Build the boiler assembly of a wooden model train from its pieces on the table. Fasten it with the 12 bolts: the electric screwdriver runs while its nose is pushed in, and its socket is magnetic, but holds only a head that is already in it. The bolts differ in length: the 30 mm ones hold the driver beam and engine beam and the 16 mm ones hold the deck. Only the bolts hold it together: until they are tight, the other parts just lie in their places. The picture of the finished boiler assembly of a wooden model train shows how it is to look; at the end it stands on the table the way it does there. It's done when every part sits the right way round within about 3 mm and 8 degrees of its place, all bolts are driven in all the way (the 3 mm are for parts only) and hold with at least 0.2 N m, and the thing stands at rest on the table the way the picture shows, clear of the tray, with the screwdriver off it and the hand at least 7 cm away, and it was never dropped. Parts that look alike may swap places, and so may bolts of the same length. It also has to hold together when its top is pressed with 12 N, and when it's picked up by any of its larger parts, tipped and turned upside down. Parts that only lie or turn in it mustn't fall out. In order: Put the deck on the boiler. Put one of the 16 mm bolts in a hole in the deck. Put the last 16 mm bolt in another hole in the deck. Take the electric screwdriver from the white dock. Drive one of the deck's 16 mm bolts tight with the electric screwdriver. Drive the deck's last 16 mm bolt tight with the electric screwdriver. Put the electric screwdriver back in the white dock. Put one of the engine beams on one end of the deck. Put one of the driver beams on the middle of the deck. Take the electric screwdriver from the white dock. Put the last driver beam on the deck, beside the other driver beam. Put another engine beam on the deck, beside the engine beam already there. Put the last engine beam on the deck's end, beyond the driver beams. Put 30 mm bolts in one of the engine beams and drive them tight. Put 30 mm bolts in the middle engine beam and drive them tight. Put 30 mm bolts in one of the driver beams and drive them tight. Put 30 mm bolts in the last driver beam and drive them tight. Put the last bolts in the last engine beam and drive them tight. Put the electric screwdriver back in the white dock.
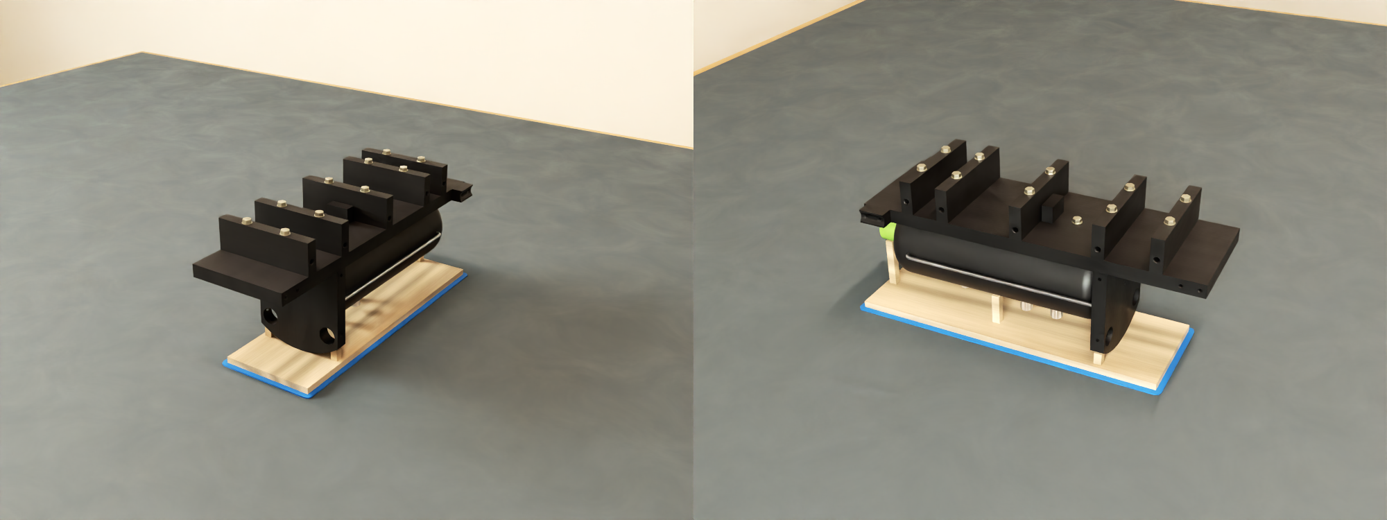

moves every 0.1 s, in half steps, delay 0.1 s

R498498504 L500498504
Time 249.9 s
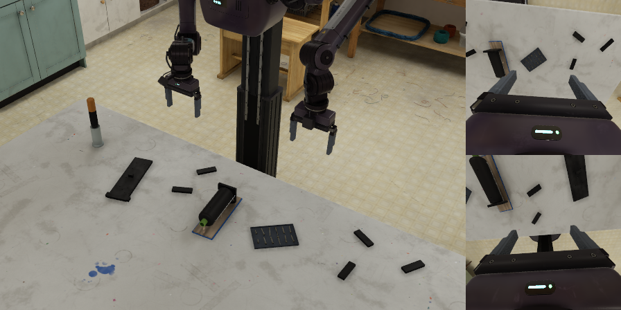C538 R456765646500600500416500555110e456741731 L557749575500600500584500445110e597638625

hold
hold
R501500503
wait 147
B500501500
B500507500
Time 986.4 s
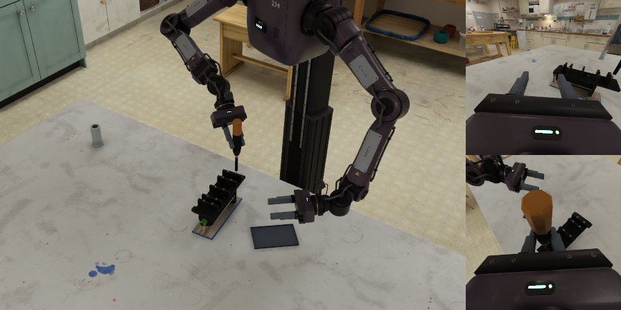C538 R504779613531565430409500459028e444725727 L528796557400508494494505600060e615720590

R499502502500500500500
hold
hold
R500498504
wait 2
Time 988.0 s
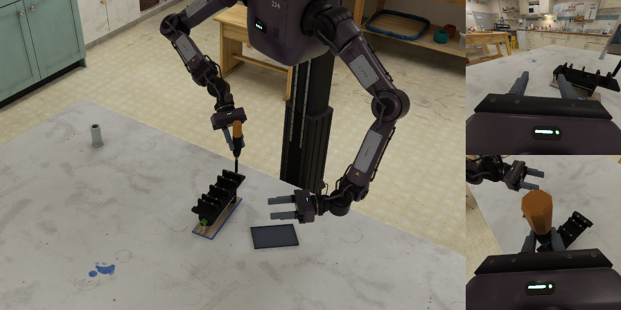C538 R504780613531565430409500459028e444725727 L528796557400508494494505600060e615720590

hold
hold
R500504504
R500506504
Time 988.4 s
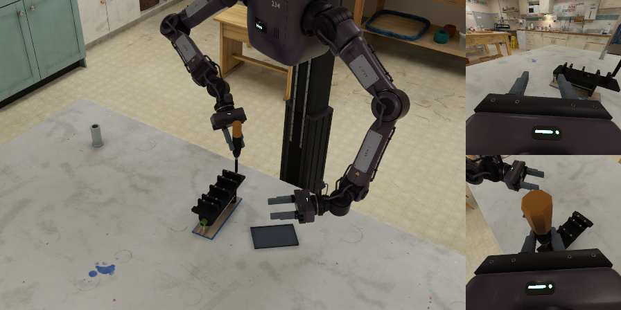C538 R504780613531565430409500459028e444725727 L528796557400508494494505600060e615720590

hold
hold
hold
R500506504
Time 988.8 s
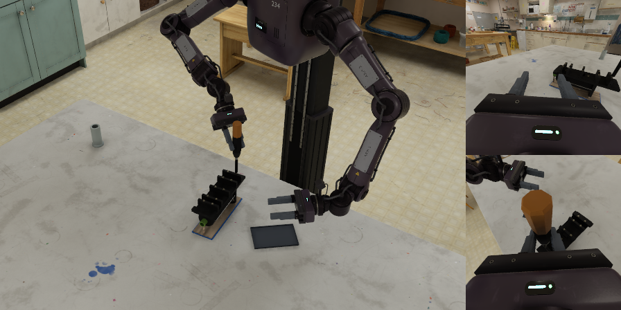C538 R504781613531565430409500459028e444725728 L528796557400508494494505600060e615720590

hold
R499508506
hold
R499508506
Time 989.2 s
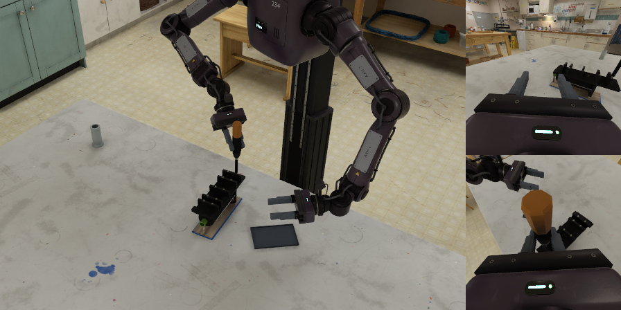C538 R504781613531564430409500460028e444725728 L528796557400508494494505600060e615720590

R500508504
R496512505
R497514507
hold
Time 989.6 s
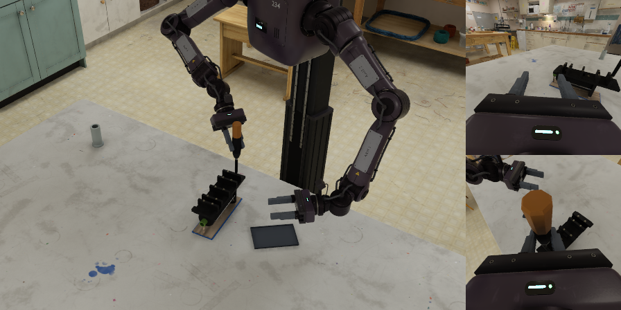C538 R503781613530564430408499460027e444725728 L528796557400508494494505600060e615720590

R503514508
hold
hold
hold
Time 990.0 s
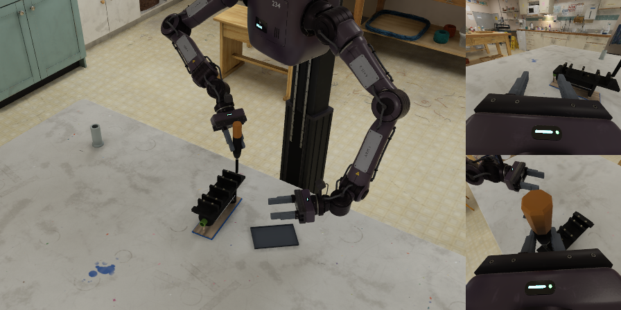C538 R503781613530563429408499460028e445726728 L528796557400508494494505600060e615720590

hold
hold
hold
hold
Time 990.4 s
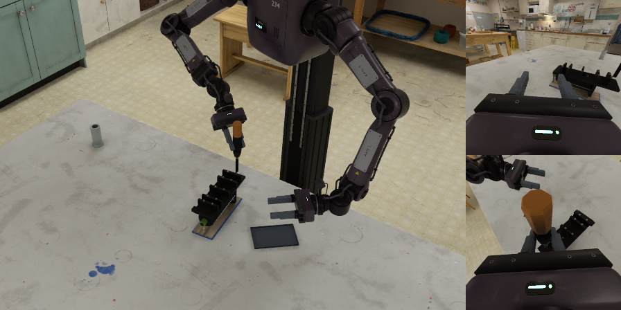C538 R504781613532563430409501459028e445726728 L528796558400508494494505600060e615720590

R494516504
hold
hold
R508518508
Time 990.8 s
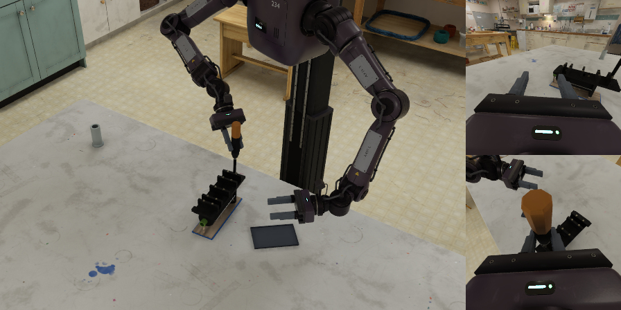C538 R503783614530566431409500460028e445726728 L528796558400508494494505600060e615720590

hold
hold
hold
L499498502
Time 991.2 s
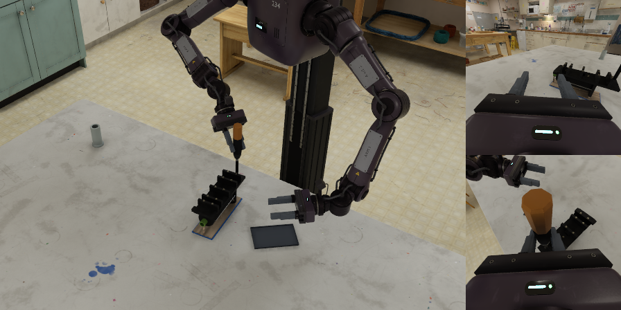C538 R504784614531566431409501459028e445726728 L528796557400508494494505600060e615720590

hold
hold
R496496498
hold
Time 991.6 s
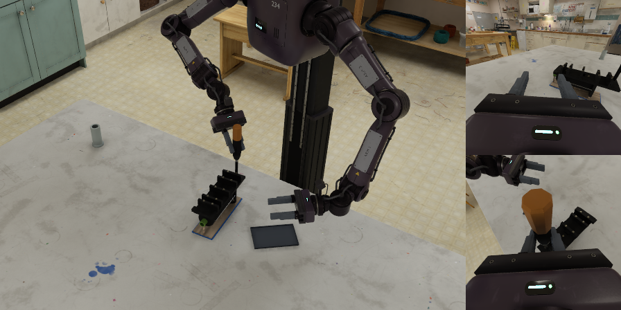C538 R504784614532566432409501459028e445726728 L528796557400508494494505600060e615720590

hold
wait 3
R498496499
hold
hold
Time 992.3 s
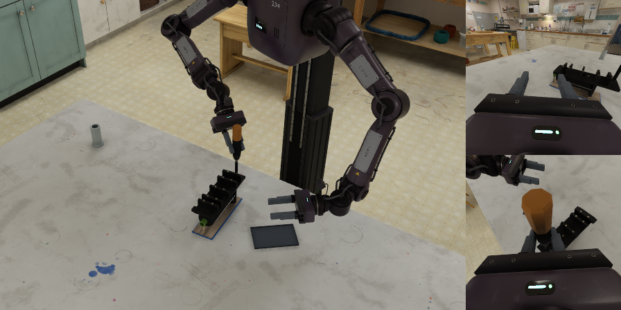C538 R504785614531566432409501459028e445726728 L528796557400508494494505600060e615720590

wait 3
R497496497
hold
hold
R498494499
hold
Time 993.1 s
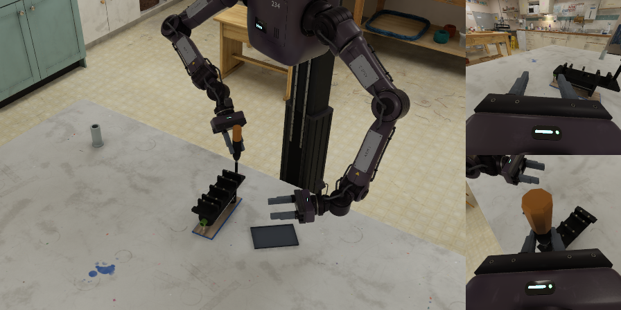C538 R504785614532566432409502459028e445726728 L528796557400508494494505600060e615720590

hold
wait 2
R499496497
hold
hold
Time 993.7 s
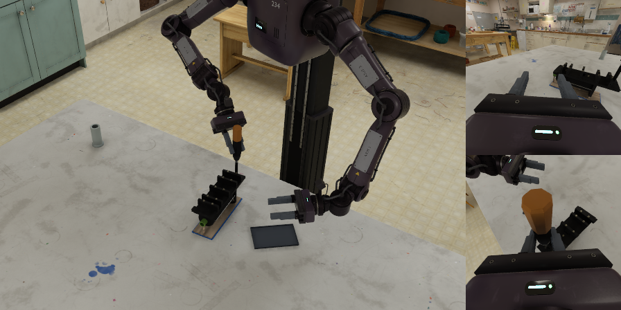C538 R504785614531566432409501459028e445726728 L528796557400508494494505600060e615720590

hold
hold
R496496498
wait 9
R497492497
R497484497
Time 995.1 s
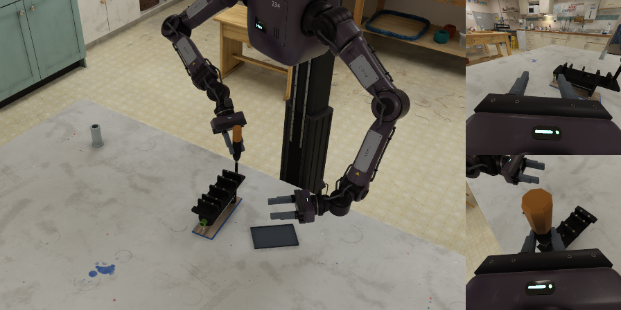C538 R504785614532566432409501459028e445726728 L528796557400508494494505600060e615720590

R498474495
R500470496
R500470496
R500472496
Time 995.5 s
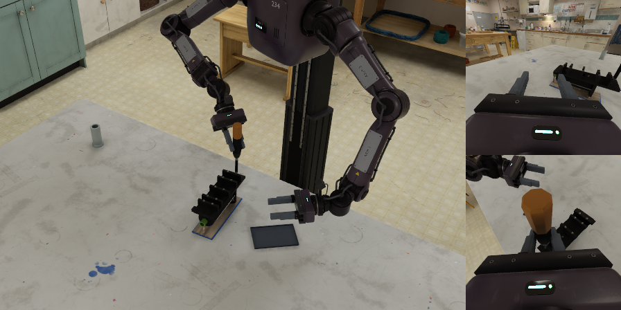C538 R504781613531566432409501459028e444725727 L528796557400508494494505600060e615720590

R499474497
hold
R501494503
hold
